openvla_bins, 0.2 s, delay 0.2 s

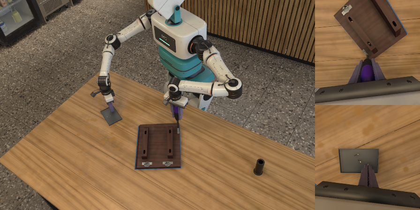R -306 30 2004, 10 67 73, -39 -65 65, 2. L 116 65 1756, 11 67 74, -85 -33 42, 31. Base. Camera 1479, -10 -67 -74

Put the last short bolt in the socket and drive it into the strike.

139 109 124 97 112 112 3 125 113 113 128 128 128 47 128 128 128
